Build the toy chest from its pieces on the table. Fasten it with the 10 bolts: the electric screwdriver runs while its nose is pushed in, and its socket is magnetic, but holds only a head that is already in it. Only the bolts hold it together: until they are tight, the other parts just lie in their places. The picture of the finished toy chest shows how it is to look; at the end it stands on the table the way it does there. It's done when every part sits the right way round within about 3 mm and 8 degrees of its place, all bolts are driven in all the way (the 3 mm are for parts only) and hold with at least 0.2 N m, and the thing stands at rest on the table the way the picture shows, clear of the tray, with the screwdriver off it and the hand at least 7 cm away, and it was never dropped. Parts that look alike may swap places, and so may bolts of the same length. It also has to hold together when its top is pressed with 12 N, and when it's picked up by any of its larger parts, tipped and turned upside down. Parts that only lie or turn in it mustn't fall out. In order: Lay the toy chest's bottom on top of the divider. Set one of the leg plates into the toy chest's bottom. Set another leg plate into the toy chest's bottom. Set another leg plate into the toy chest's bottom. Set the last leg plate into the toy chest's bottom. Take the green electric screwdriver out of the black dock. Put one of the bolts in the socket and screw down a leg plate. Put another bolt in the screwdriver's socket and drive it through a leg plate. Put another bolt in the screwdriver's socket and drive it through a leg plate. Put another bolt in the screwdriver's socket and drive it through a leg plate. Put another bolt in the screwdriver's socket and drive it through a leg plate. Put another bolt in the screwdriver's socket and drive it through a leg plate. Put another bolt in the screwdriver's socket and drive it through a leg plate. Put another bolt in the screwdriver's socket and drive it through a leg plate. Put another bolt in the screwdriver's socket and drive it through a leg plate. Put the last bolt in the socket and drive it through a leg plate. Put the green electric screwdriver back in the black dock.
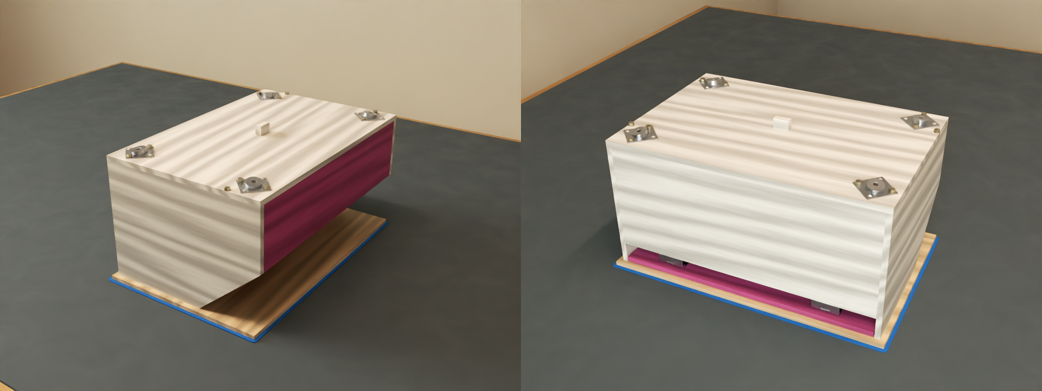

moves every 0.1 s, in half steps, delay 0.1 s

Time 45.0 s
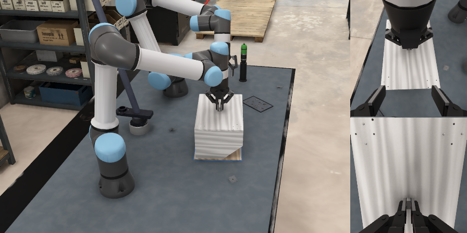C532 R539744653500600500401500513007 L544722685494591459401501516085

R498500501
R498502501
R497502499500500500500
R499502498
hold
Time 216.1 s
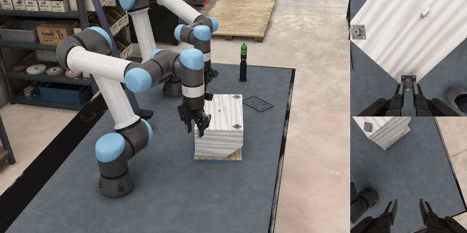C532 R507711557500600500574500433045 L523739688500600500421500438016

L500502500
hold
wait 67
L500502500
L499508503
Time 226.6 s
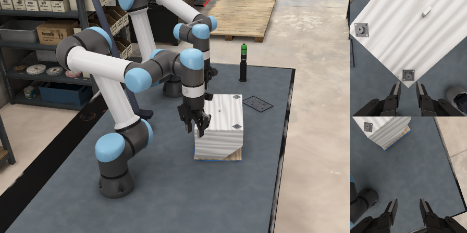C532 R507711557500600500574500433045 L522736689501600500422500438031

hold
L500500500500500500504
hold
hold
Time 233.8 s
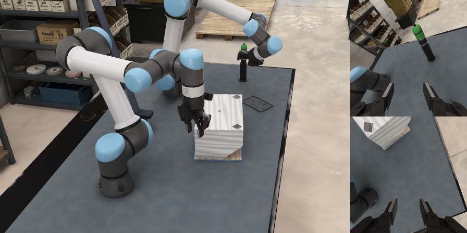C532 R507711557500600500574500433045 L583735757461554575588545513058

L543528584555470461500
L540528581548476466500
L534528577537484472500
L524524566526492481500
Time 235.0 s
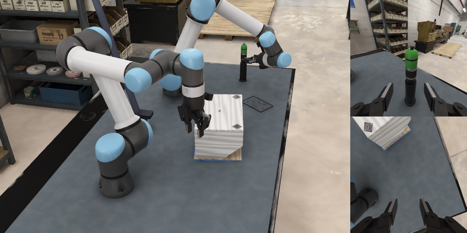C532 R507711557500600500574500433045 L595745786456531585589499546062

hold
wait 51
L498500505
L496502511500500500496
L493508523
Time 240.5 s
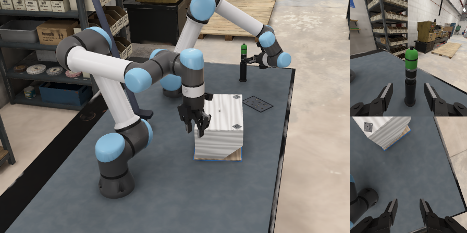C532 R507711557500600500574500433045 L594745787456531585589499546062

L491512533500500500494
L487514539
L484514541
L482514542
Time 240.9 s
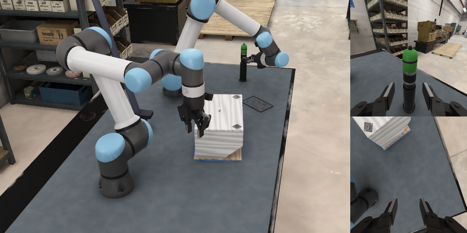C532 R507711557500600500574500433045 L592748794456531584589499546056

L483514539
L484512532
L486510526
L491506518
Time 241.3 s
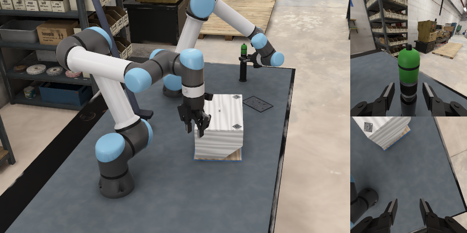C532 R507711557500600500574500433045 L588751802456530584589499546056

L496504511
hold
hold
hold
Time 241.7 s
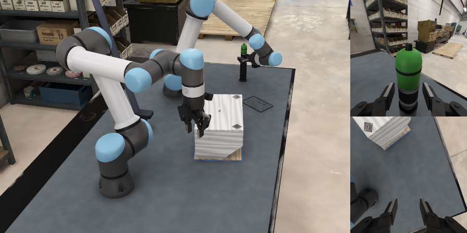C532 R507711557500600500574500433045 L588751804456531585589499546056

hold
L500500500
hold
hold
L498500501498500501486
hold
L500500500500500500500
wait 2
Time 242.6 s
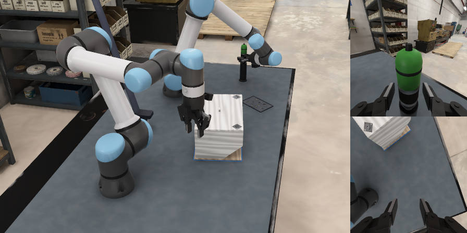C532 R507711557500600500574500433045 L587751804456531584589499546056

hold
hold
hold
L500500500500500500460
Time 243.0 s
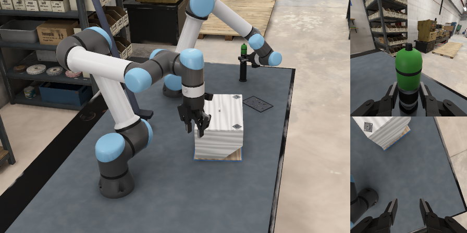C532 R507711557500600500574500433045 L587751804456531584589500546042

L500500500500500500460
L500500500500500500490
L500500500500500500490
L500500500500500500490
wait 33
R501498502 L500498500
R503496512 L500494500
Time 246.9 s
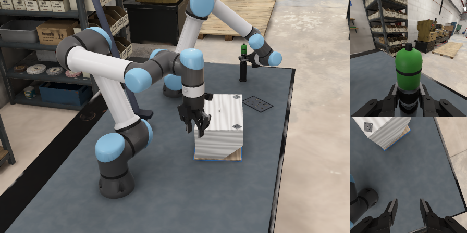C532 R507711557500600500574500433045 L587751804456531584589500546034

R508490527500502500505 L500486500
R512478545500504500500 L500474500
R516468563500506500500 L500458500
R519462579500508500500 L501442502
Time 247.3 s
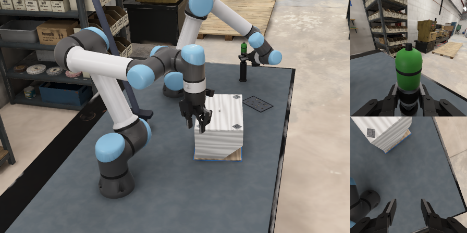C532 R509707565500600499573500431050 L587747804456531584589500546034

R522458589500508500500 L503434501
R521458594502510499500 L500432500
R523458597503512501503 L500430500
R522460595503512501500 L502430499
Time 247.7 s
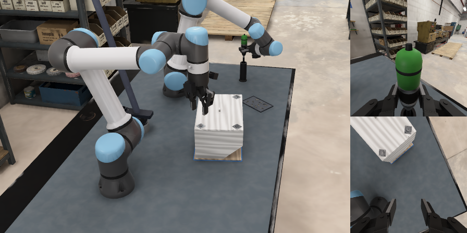C532 R514698584500600499567499426050 L587733804457532584589499546034

R524460595502510499504 L501428497
R524460595502510499500 L499430498
R524462595503512501500 L499438498
R524462595504512500500 L497462493501498502500
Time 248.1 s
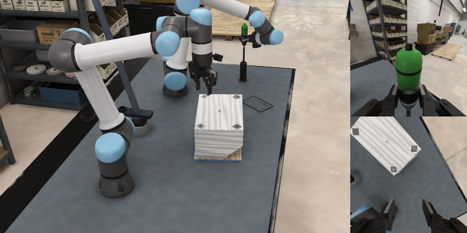C532 R519689605500600498561499421055 L587718804457532584589499546034

R525462596504512500504 L492480482498500505500
R527462596502512499500 L487488468494500511500
R529462597502510499500 L483484459489502518500
R529462595503510501500 L483486453480502529500
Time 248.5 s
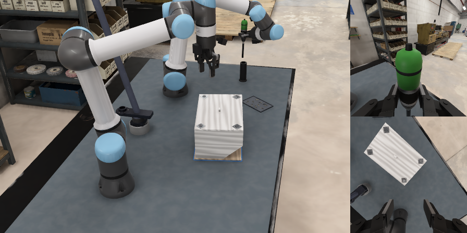C532 R524681625500600499554499416059 L585714799455532584589506545034

R527466591503510501503 L480488452476502538500
R524472586503510501500 L482490451471504542500
R522480576 L482492456467504544500
R518490562503504501500 L484494457466504545500
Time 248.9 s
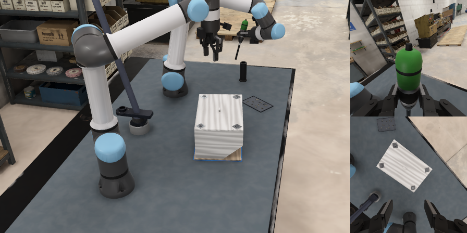C532 R530674644500600499548499412062 L581711789449534579584538538034

R512496550 L484496457465504543500
R508500532 L483496455464504541500
R503502516 L482496457464506541500
R503502505 L483496459463506539500
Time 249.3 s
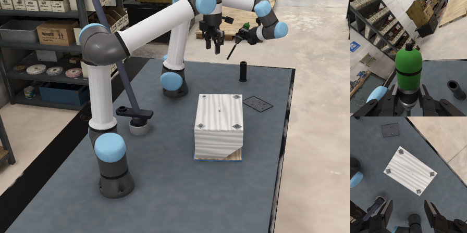C532 R532673654500600500546500411062 L578710779441537572568570520034

L485494458460506538500
L485496458460506538500
L485498458460506536500
R500500500 L485498458460506536500
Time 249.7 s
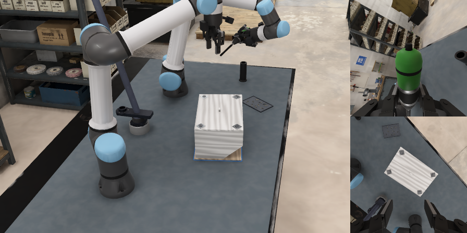C532 R532673654500600500546500411062 L574709770434539565545589493034

L485496458459508535500
L484496457456508534500
L482496457455508532500
L482496457456506529500
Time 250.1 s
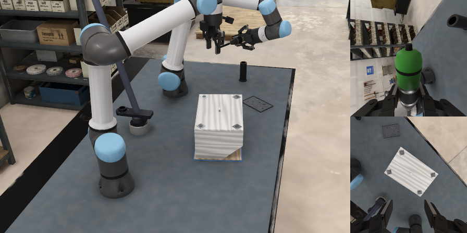C532 R532673654500600500546500411062 L571709761428540557520590462034

L483496455454508530500
L484496457454508528500
L485496458455508527500
L485496458453508526500
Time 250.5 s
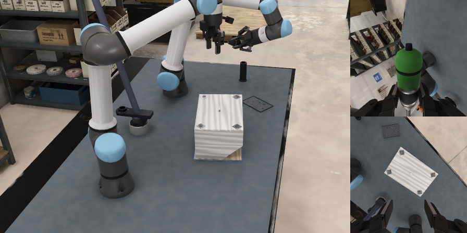C532 R532673654500600500547500411062 L567708752423542548498574433034

L483496459452508525500
L483496459453508522500
L483496459451508523500
L485496458450508521500
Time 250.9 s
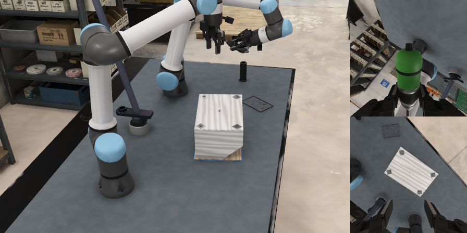C532 R532673654500600500546500411062 L564707743418542539481544412034

L484496457449508519500
L484496457449510519500
L485496458450508516500
L485496458450508516500
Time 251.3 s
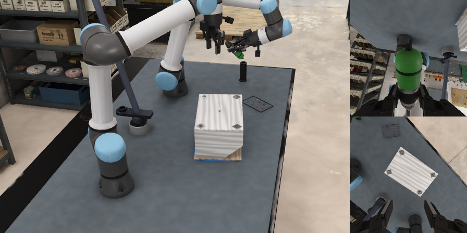C532 R532673654500600500547500411062 L560707733414543529470505405034

L484494457449508515500
L484496457447508514500
L482498457448508511500
L482498457450508510500
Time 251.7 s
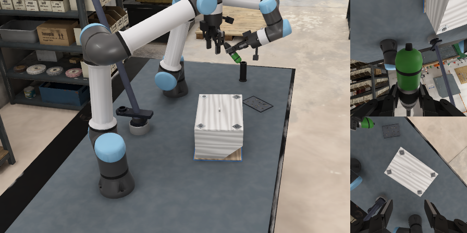C532 R532673654500600500547500411062 L557706724411542519465466413034

L484498457447510509500
L487496458446510507500
L485496458448508507500
L484496457447508505500
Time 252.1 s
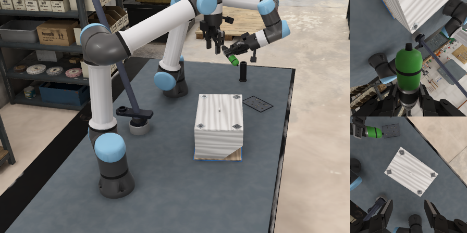C532 R532673654500600500547500411062 L553706714410542509462433436034

L484496457447508505500
L485496458446508503500
L486496460445508501500
L486496460447508500500
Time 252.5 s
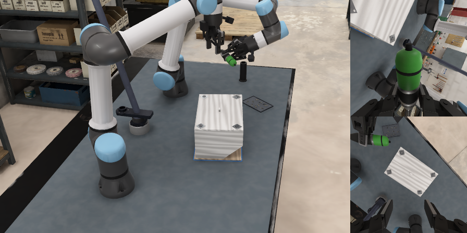C532 R532673654500600500547500411062 L550705705409541499461413471034

L485496458446506498500
L486496456446506498500
L486496456447508496500
L485498458448508493500
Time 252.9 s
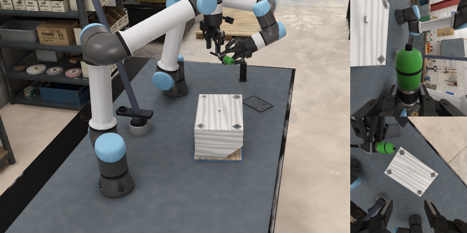C532 R532673654500600500546500411062 L546704696409539488460409510034

L485496458446506494500
L485496458446506492500
L485496458447506491500
L484496457448506489500
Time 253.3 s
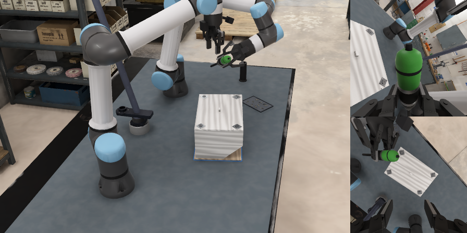C532 R532673654500600500546500411062 L543704687410537478457423547034

L485498458448504489500
L485498458448504487500
L485498458449504484500
L485496458448506482500
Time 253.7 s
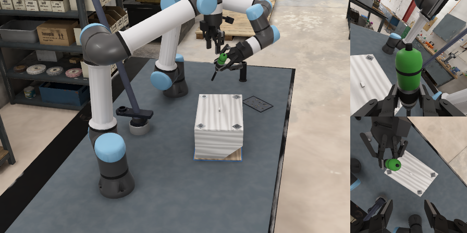C532 R532673654500600500547500411062 L539704677412535468454452574034

L485496458450504483500
L485496454455504484500
L483496449462502485500
L479496446471502489500
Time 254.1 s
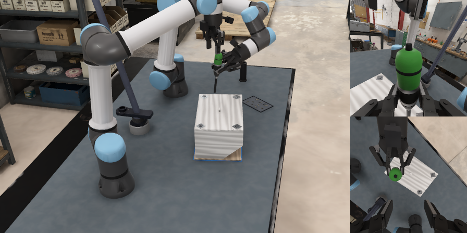C532 R532673654500600500546500411062 L536703667415533460453487588034

L480496448481500493500
L483496455489500496500
L486498465
L491498476
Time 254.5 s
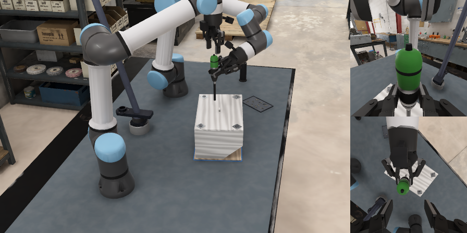C532 R532673654500600500547500411062 L532702657416532456454501589034

L495498485
hold
L500500500
hold
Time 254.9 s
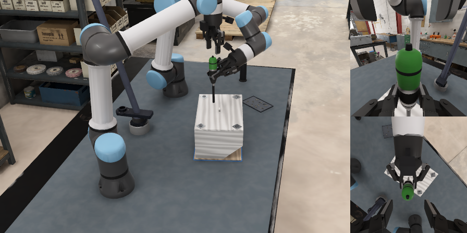C532 R532673654500600500546500411062 L531702654416531456454500589034

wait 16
R500502500
R500508500
R498516501500500500495
R498526501
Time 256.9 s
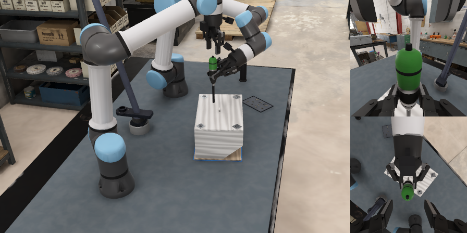C532 R532674654500600500546500411062 L531702654416531456454500589034

R498534501499500498495
R499542503
R499544503
R501544502
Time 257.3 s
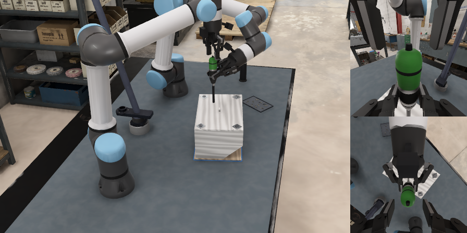C532 R532682654500600500546500411056 L531702654416531456454500589034

R500538500
R500532500
R500524500
R500516500
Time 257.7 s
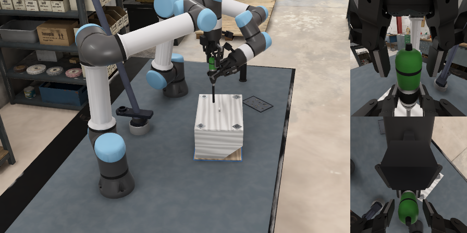C532 R532690655500600500546500411056 L531702654416531456454500589034

R498508501
hold
hold
hold
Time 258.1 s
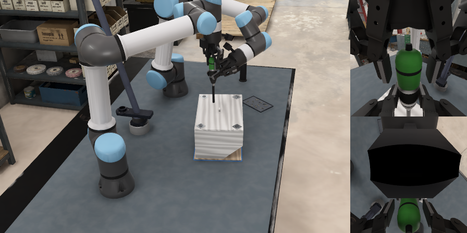C532 R532692655500600500546500411056 L531702654416531456454500589034

hold
hold
hold
R500500500500500500486
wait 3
R500500500500500500460
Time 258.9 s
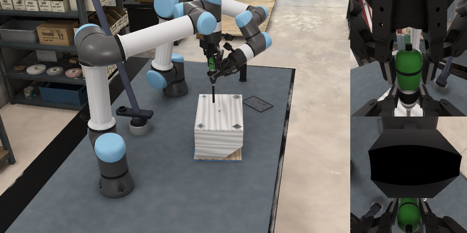C532 R532692655500600500546500411042 L531702654416531456454500589034

R500500500500500500460
R501500502500500500490
R501500502500500500490
R500502500500500500490
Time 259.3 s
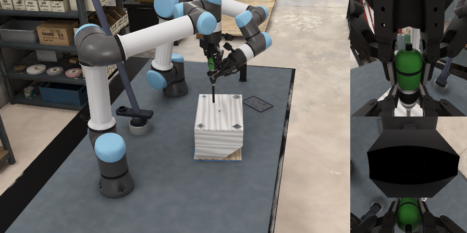C532 R532692655500600500547500411035 L531702654416531456454500589034

hold
hold
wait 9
L500498500498500501524
hold
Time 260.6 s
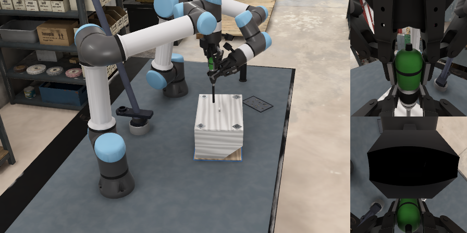C532 R532692655500600500547500412035 L531702654416532456454500589035

L500500500500500500500
hold
hold
hold
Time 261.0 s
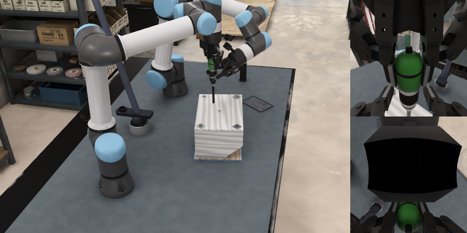C532 R532692655500600500547500411035 L531702654416531456454501589059

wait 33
L506502504503500501500
L515502508504498500500
R502494504500504500500 L530504517513494500497
R506490508500510500500 L546506527526490503500
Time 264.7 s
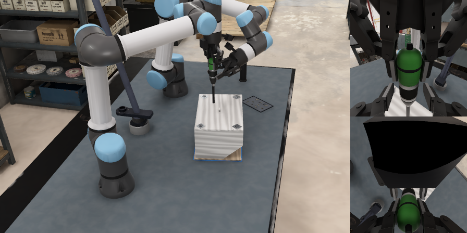C532 R532692655501600500546500411035 L534703656417533456452496588055

R511484515500520500500 L559510537542484505497
R515478524500534500500 L565514545555478505500
R521470532500550500500 L564516547564472505495
R527468538501562502500 L562520548569466506500
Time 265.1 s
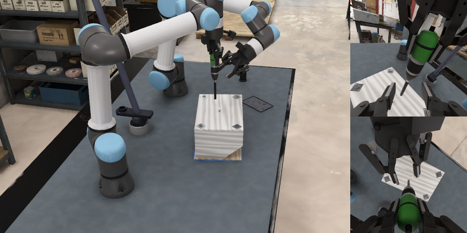C532 R535688660501600499522499402035 L548706665422546458440463571048

R529466539501570502500 L557524551568464504495
R532468540500572500500 L554530554565460503500
R531474543502570499500 L552532555565456503496
R530484541502566499500 L552532555563454502500
